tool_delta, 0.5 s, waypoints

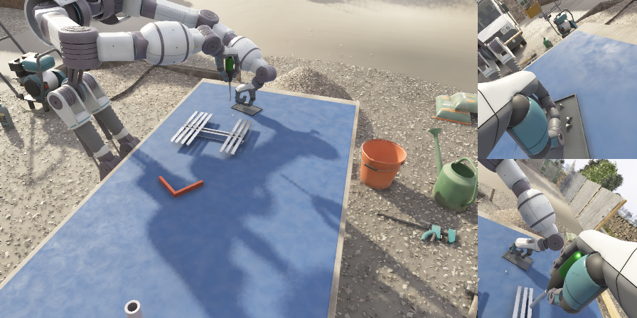R -31 640 1486, 13 98 14, 59 -19 78, 21, tips 21 36 153, 33 77 155, 8 77 154. L 44 955 1799, -3 100 1, 92 3 -39, 0, tips 24 -50 133, 28 -66 135, 9 -54 84. Base. Camera 968, 1 59 81, 100 -2 0

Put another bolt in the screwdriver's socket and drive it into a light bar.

R500500499500500500485t504530489i497481493m500491496 L499499476500501494500t501498499i501502499m500500500 B500500500
